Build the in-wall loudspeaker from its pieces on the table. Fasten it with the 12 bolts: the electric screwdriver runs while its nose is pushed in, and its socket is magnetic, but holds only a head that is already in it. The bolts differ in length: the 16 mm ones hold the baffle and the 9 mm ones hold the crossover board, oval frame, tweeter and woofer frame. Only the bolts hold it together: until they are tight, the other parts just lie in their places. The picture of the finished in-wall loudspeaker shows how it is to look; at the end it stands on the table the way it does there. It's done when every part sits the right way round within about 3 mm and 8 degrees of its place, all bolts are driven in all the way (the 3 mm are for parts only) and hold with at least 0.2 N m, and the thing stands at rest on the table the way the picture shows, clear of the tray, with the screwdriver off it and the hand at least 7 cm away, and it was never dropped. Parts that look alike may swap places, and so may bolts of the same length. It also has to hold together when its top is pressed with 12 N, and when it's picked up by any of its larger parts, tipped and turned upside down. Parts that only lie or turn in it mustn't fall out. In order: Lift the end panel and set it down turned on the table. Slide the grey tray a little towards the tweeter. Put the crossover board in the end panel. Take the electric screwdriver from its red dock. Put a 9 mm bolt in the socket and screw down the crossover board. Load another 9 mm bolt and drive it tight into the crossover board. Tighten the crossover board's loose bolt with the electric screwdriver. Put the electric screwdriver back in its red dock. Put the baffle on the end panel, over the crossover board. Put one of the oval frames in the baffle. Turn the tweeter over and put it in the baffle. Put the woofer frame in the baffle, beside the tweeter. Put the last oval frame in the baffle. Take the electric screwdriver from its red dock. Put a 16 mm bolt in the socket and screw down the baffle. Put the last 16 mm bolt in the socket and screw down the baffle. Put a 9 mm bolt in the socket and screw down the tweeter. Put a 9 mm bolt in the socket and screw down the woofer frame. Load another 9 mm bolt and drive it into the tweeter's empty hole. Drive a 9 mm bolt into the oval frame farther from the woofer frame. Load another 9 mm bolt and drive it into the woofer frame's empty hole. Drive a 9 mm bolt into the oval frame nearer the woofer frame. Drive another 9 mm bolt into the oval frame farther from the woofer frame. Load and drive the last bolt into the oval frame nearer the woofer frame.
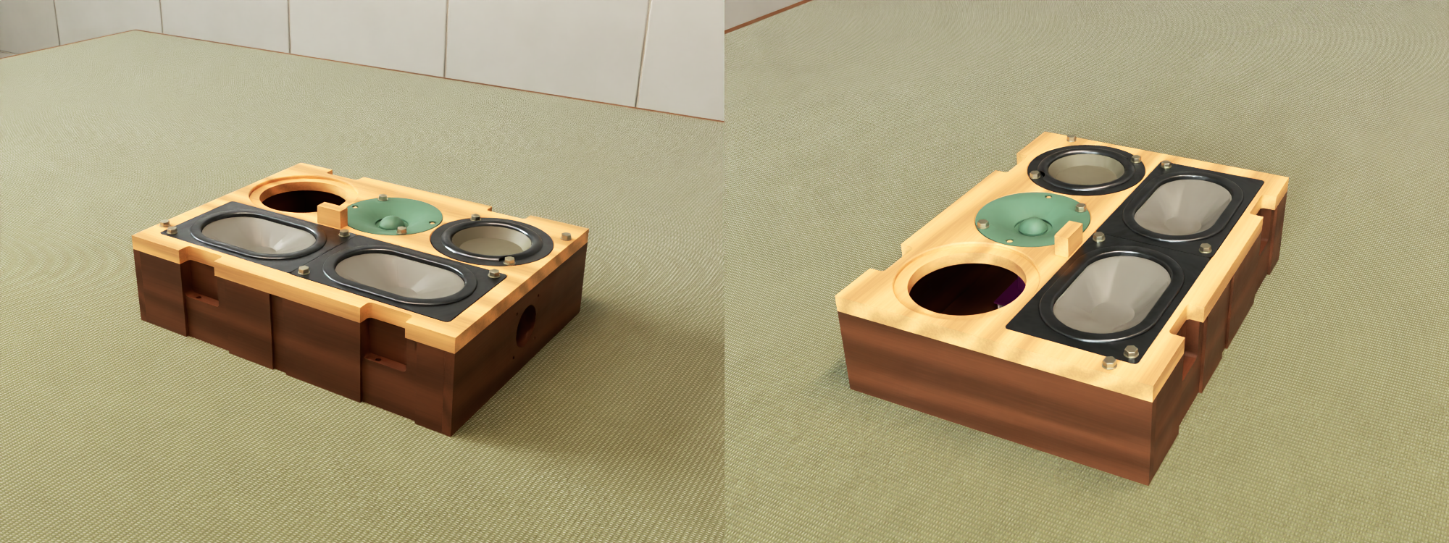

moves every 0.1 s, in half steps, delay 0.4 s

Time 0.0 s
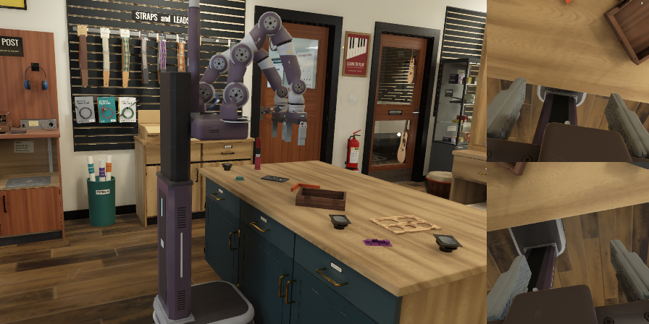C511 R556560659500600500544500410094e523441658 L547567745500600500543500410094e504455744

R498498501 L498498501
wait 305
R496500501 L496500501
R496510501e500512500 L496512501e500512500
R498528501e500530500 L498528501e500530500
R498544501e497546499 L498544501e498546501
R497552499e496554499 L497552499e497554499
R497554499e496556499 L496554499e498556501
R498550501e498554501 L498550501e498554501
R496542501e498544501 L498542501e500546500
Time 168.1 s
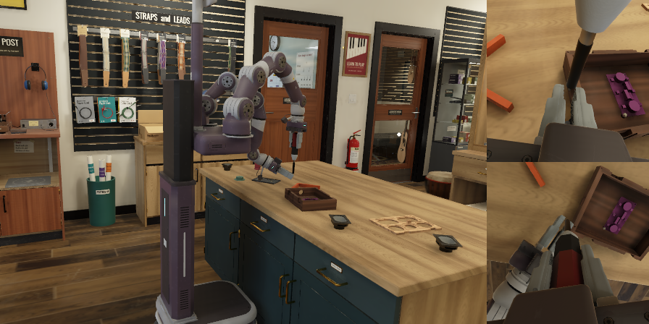C511 R567578740498600500574501433032e533475700 L566616740588548497497500400011e514519741

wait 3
R499496498 L496498499
R508494491500502500500 L491494499
R514492480500506500500 L488492496501500502497
R527498468500512500500 L500504481501504515508
R538506455499516498500 L514518466501508529497
R550514443499520498500 L522526459502510537497
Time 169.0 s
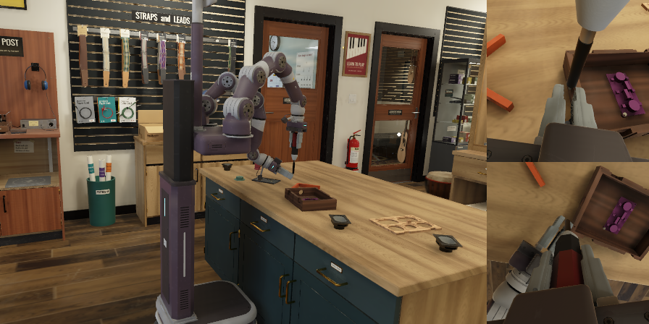C511 R568577740498600500574501433032e533475700 L566616740588548497497500400011e514519741

R558518434499522498500 L521528461502510535497
R560518429499524498500 L512526473501506523500
R560518429499524498500 L504522488500502513500
R558520429499524498500 L497514497
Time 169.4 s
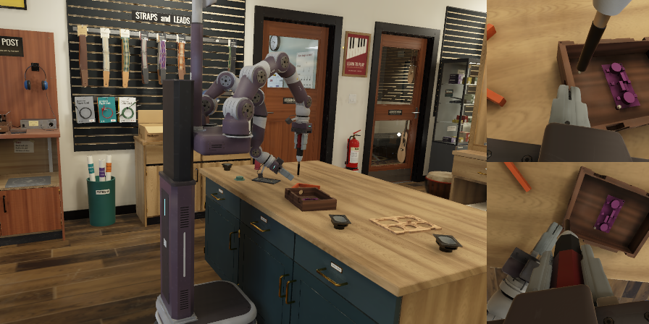C511 R574578732499600500568501426032e536475697 L567618735580559495493500400000e515515739

R558522434499524498500
R550534443499520498500
R537548454499514498500
R521554474499508498500
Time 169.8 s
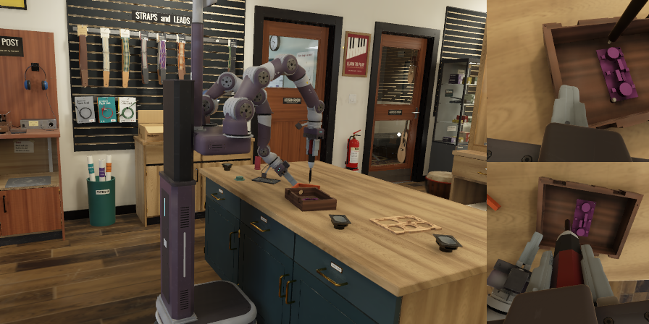C511 R586583719499600500556501417032e544478691 L570623731571571493490500401000e517514736

R508552491
R499540498
R496526501
R498510501
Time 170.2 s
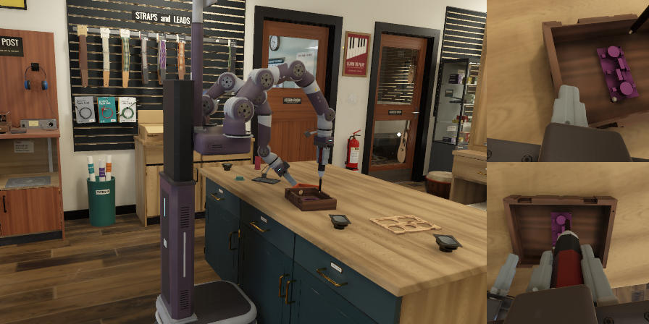C511 R597592706499600500543501410032e552484686 L570624731570571493490500401000e517514736

R496502501
hold
hold
hold
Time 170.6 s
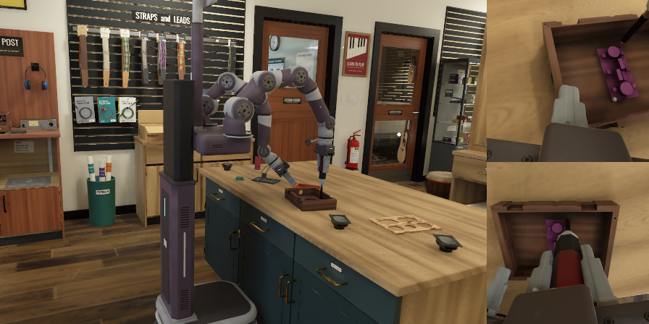C511 R598600706500600500542500409032e556490686 L570624731570571493490500401000e517514736

hold
hold
hold
hold
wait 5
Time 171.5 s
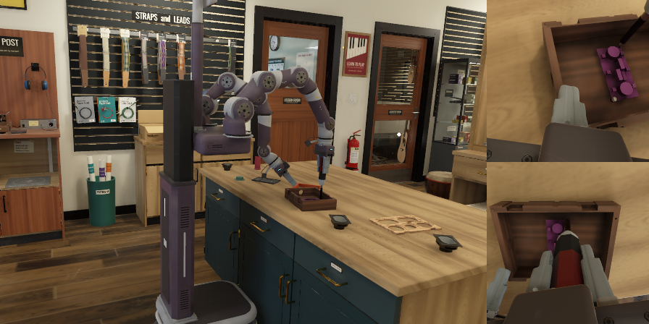C511 R598601706500600500542500409032e556491686 L569624731570571493490500401000e517514736

hold
R496496499 L498502501
R493498498 L496506501
R493498498 L496508501
R496498499 L496508501
R496498501 L498506501
R498500501 L498504501
R498502501 L498502501
hold
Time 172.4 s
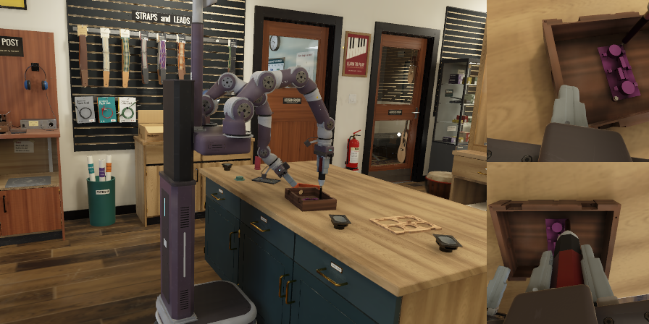C511 R597601705500600500542500409032e556491686 L569625731570571493490500401000e518515736

R498498501
hold
hold
hold
